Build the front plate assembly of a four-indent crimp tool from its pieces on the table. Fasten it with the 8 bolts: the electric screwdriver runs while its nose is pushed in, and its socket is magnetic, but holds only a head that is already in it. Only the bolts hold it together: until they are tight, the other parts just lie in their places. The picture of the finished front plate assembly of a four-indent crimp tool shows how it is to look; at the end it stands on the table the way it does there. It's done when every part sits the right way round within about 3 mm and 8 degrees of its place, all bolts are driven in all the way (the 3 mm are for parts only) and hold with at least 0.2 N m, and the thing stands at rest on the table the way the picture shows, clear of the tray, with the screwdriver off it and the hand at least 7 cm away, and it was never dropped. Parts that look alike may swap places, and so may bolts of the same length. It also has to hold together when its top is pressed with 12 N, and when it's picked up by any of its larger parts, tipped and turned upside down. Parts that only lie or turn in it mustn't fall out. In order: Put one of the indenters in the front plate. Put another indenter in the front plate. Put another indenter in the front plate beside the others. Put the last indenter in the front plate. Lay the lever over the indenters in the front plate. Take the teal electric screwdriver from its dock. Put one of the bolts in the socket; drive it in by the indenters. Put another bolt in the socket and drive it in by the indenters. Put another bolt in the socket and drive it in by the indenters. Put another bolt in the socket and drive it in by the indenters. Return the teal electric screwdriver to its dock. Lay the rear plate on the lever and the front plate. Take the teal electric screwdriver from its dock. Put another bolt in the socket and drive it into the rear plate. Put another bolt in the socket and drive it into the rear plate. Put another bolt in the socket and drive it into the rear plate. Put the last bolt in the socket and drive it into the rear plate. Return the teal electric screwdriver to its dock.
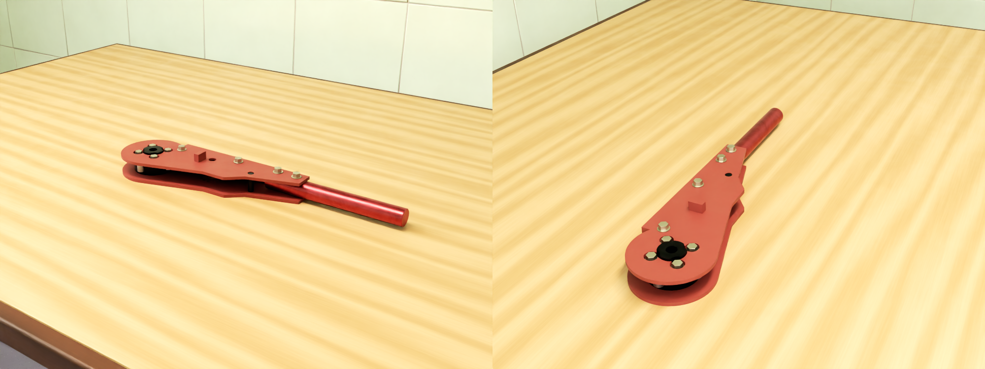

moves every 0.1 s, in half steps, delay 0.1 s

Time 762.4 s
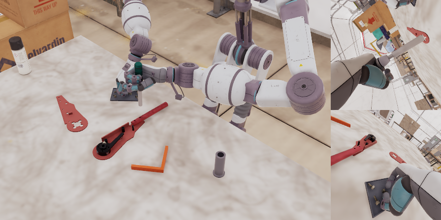C541 R448796625500600499424500435007t524539635i527576636m508554593e455701752 L455720542420500440560509420000t547423628i530449580m508450580e609698495

R495468521
R496472519
R495482515
hold
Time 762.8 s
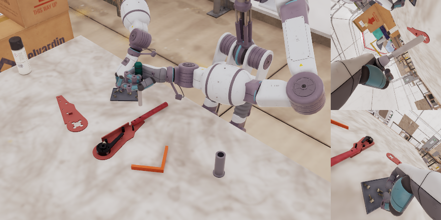C541 R447790629499600500424499435006t524539634i527576636m508554593e454695754 L455720542420500440560509420000t547423628i530449580m508450580e609698495

R501498502
hold
hold
R500500500
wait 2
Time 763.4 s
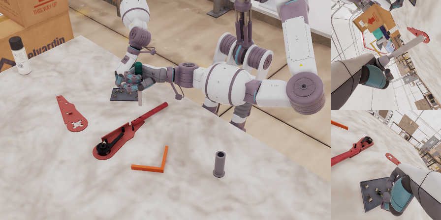C541 R447789629499600500424500435006t524539634i527576636m508554593e453694754 L455720542420500440560509420000t547423628i530449580m508450580e609698495

Lm501499499
hold
hold
hold
hold
Lm499500499
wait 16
Lm501500499
hold
hold
hold
hold
hold
Lm499500499
hold
hold
hold
hold
Lm500499499
hold
hold
Li502492494
hold
hold
Li501492494
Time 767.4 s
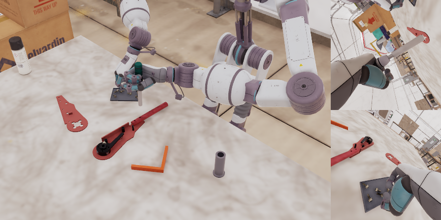C541 R447789629499600500424500435006t524539634i527576636m508554593e453694754 L455720542420500440560509420000t547423628i530449580m507450580e609698495

hold
hold
hold
Lm501500499
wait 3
Li500492494
hold
Lm499500499
hold
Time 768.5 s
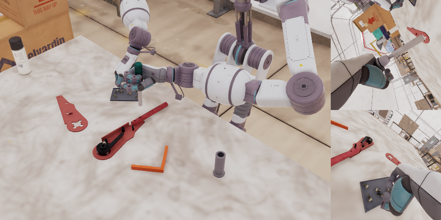C541 R447789629499600500424500435006t524539634i527576636m508554593e453694754 L455720542420500440560509420000t547423628i529449580m508450580e609698495

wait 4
Li502492494
hold
hold
hold
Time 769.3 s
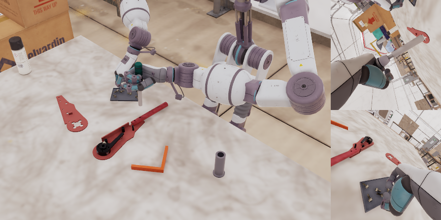C541 R447789629499600500424500435006t524539634i527576636m508554593e453694754 L455720542420500440560509420000t547423628i530449580m507450580e609698495

hold
hold
Lm501499499
hold
hold
Li500492494
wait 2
Lm499500499
